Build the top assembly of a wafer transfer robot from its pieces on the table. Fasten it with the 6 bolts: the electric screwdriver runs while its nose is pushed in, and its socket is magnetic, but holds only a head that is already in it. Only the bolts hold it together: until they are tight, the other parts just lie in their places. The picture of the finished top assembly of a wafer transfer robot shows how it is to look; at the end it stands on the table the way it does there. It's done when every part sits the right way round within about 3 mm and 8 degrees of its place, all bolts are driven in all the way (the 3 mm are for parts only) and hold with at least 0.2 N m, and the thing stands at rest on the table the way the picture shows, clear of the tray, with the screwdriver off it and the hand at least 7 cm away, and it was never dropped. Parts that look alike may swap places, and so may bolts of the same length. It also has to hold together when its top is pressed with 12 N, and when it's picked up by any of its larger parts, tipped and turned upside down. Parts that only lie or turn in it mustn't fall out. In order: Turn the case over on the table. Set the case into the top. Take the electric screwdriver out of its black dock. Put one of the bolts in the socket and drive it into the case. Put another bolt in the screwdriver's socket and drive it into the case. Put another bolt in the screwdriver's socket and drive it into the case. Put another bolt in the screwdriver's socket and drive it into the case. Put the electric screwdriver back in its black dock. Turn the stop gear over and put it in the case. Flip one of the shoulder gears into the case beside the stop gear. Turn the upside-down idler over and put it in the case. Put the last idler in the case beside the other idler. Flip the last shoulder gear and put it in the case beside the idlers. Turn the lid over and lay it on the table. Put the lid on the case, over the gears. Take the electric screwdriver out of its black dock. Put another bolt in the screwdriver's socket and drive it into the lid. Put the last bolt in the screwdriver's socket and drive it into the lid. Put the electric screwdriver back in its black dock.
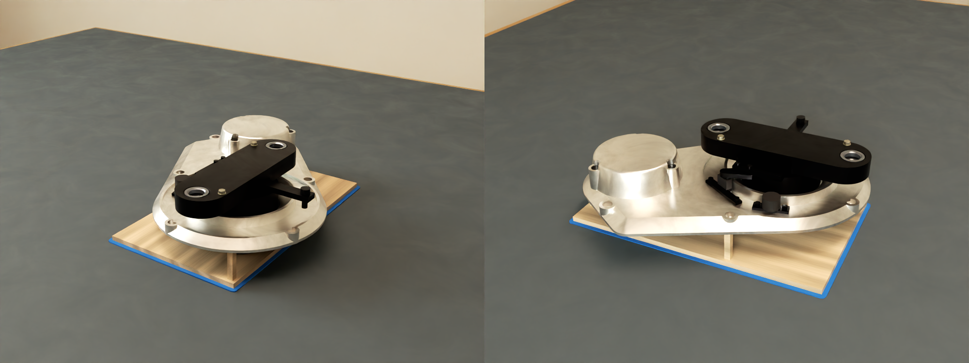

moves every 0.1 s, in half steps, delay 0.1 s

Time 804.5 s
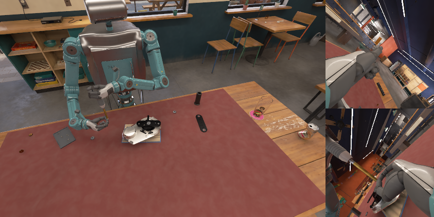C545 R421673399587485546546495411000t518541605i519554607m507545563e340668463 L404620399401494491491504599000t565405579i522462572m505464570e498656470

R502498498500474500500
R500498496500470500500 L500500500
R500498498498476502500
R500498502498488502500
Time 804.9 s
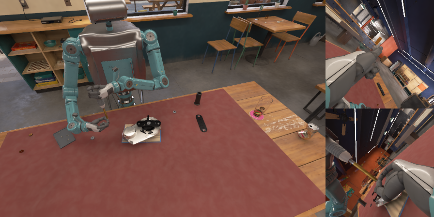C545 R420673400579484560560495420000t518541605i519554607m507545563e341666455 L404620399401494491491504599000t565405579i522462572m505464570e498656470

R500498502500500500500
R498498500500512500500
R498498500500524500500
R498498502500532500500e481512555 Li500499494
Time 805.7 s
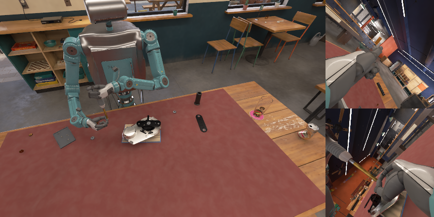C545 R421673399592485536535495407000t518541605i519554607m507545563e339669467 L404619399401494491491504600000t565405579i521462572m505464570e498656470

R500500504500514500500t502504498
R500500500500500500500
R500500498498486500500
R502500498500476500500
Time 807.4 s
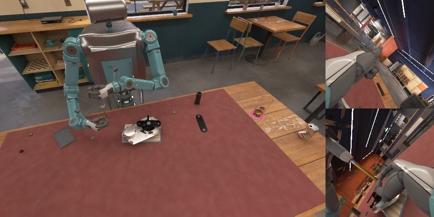C545 R421673400588485546545495411000t519541606i519554607m507545563e339668463 L404620399401493491491503599000t565405579i521462572m505464569e498657470

R500508500
R500508500
hold
hold
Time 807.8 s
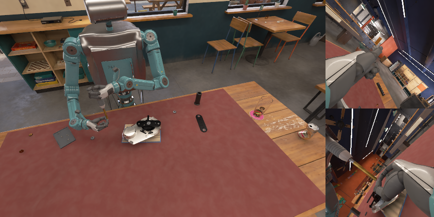C545 R421674400588485546545495411000t520541606i519554607m507545563e340668463 L404620399401493491491503599000t565405579i521462572m505464569e498657470

hold
Rt499504497
hold
hold
hold
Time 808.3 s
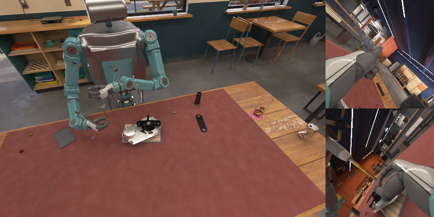C545 R421674400588485546545495411000t519541605i519554607m507545563e340668463 L404620399401493491491503599000t565405579i521462572m505464569e498657470

hold
Rt500504498
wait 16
Rt499504497
hold
Rt499504498
hold
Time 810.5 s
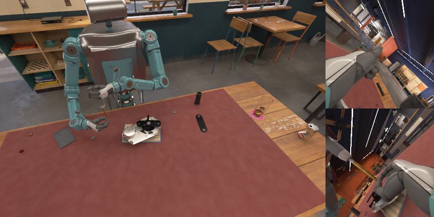C545 R421674400588485546545495411000t519541605i519554607m507545563e340668463 L404620399401493491491503599000t565405579i521462572m505464569e498657470

hold
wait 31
Ri500496498
hold
hold
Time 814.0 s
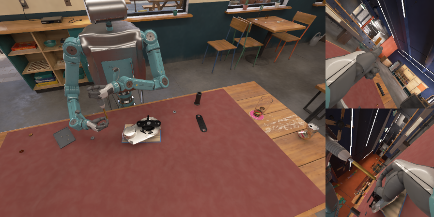C545 R421674400588485546545495411000t518541605i519554607m507545563e340668463 L404620399401493491491503599000t565405579i521462572m505464569e498657470

hold
hold
hold
hold
hold
hold
hold
Rt501504497
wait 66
Rt500504498i500497499
Rt500501499i500499499
Rt500499500i500501500
hold
Rt500498500i500502500
Rt500497500i499503500
Rt500494500i499505500m500500501
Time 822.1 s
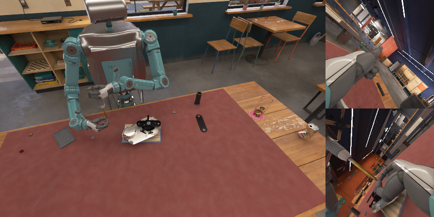C545 R421674400588485546545495411000t518540605i519555607m507545563e340668463 L404620399401493491491503599000t565405579i521462572m505464569e498657470

Rt500495501i499505501m500499505
Rt500496501m500498507
Rm500498508
R500502500t500498500m500500506 L502500500
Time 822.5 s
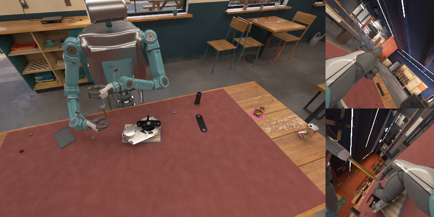C545 R421674400588485546545495411002t518535606i518560607m507544567e340668463 L404620399401493491491504599000t565405579i521462572m505464569e498657470

R499508494500500504500 L512500503
R499512488497502508500 L526502504
R511516489496508518500m499500502 L545506508500496500500
R525516492494512526500 L561508511500494500500
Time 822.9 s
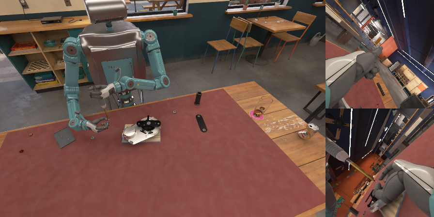C545 R420676398588488545545495411004t518533606i518561608m507543573e340668462 L406620399401493491491504599000t565405579i521462572m505464569e500657471

R537512495491514529500 L577510517500494500500
R545510496491514533500e471484487 L587512515500494500500e574488544
R548510498493514536500 L591514516500492500500
R548510500493516536500 L587514513500492500500
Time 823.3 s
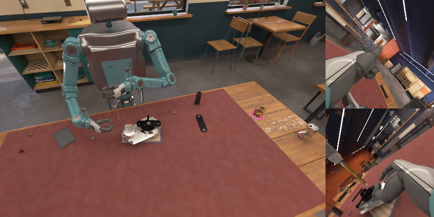C545 R428680397592509537537499407004t518533606i518561608m506543574e336666461 L422622402401493486486503599000t565405579i521462572m505464569e512657480

R542506502491514529500 L575514512500494498500
R532502501492510523500e485478463 L563510509500496498500
R530502503494508520500 L555508509500496500500
R536502503494510524500 L561512511500494500500
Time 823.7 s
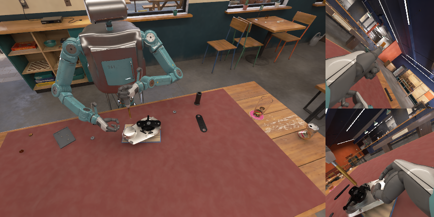C545 R437682396591531528529502404004t518533606i518561608m506543574e330661452 L438625404402493481481503598000t565405579i521462572m505464569e525653490

R546504502491514529500 L577516515500492500500
R550506498491518533500 L587520517500492500500
R550506498491518535500 L587522515500492500500
R548506500491516535500 L579526511500494500500
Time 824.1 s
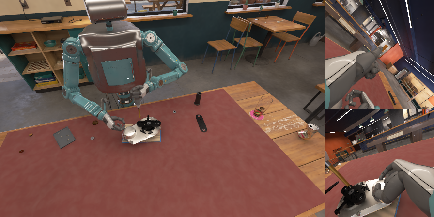C545 R446684397585550518520501402004t518533606i518561608m506543574e344669459 L454629407403492476476503597000t565405579i521462572m505464569e535647500

R546504500491514533500e578512505 L567530510500494500500
R540502501494512528500e557502491 L553532509
R530502503494510522500e539498489 L536528505500498498500
R518500504495506514500 L522518500
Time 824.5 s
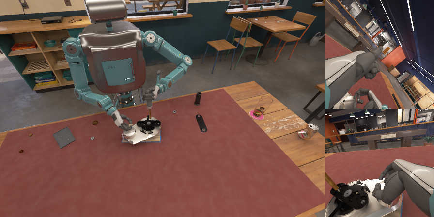C545 R455685396573568506509499400004t518533606i518561608m506543574e361672461 L469635409404491472471503596000t565405579i521463572m505464569e542639508

R508500503 L508508499
R502500500
hold
hold
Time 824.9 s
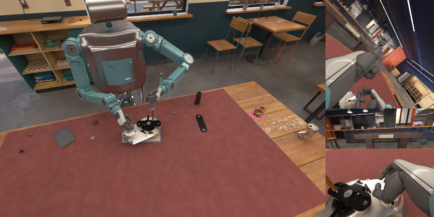C545 R457686397568573503507498400004t518533606i518561608m506543574e364672460 L471637409405492471471503596000t565405579i521463572m505464569e544637509

hold
hold
hold
hold
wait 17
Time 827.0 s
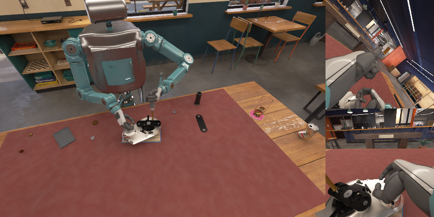C545 R457686397569573503507498400004t518533606i518561608m506543574e364672460 L471637409405492471471503596000t565405579i521463572m505464569e544637509

hold
hold
hold
hold
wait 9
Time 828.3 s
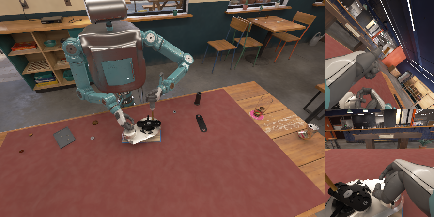C545 R457686397569573503507498400004t518533606i518561608m506543574e364672460 L471637409405492471471503596000t565405579i521463572m505464569e544637509

hold
hold
hold
hold
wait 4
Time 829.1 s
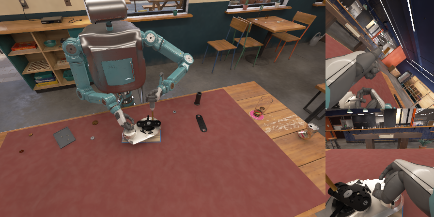C545 R457686397569573503507498400004t518533606i518561608m506543574e364672460 L471637409405492471471503596000t565405579i521463572m505464569e544637509

hold
hold
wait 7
L500502500
L500508500
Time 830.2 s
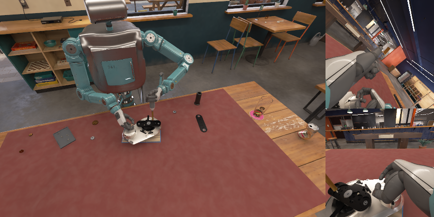C545 R457686397569573503507498400004t518533606i518561608m506543574e364672460 L471637409405492471471503596000t565405579i521463572m505464569e544637509

L502512500
L502514502
L500512502
L500506500
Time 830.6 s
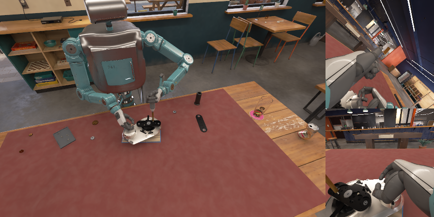C545 R457686397569573503507498400004t518533606i518561608m506543574e364672460 L472640409405492471471503596000t565405579i521463572m505464569e543637509

hold
hold
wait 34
L500500500
L500502500
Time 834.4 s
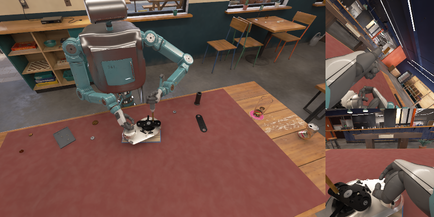C545 R457686397569573503507498400004t518533606i518561608m506543574e364672460 L472640409405492471471503596000t565405579i521463572m505464569e543637509

hold
hold
L500502502
hold
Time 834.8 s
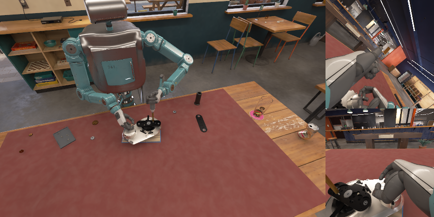C545 R457686397569573503507498400004t518533606i518561608m506543574e364672460 L472641409405492471471503596000t565405579i521463572m505464569e543637509

L500502500
hold
Lm500498493
L500500500
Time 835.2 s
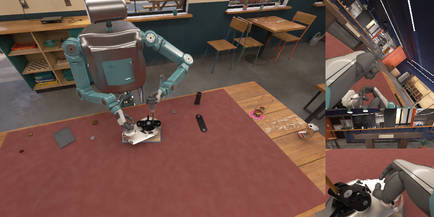C545 R457686397569573503507498400004t518533606i518561608m506543574e364672460 L472641409405492471471503596000t565405579i521463572m505464569e543638509

L500502500i501499494
L500502502
L500502502
hold
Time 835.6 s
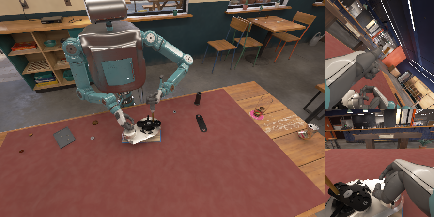C545 R457686397569573503507498400004t518533606i518561608m506543574e364672460 L472642410405492471471503596000t565405579i522463571m505465569e543638509

L498502500
hold
L500502498
hold
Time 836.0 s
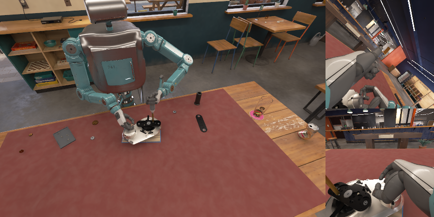C545 R457686397569573503507498400004t518533606i518561608m506543574e364672460 L471642410405492471471503596000t565405579i522463571m505465569e543638509

hold
L500500500
hold
L500500502
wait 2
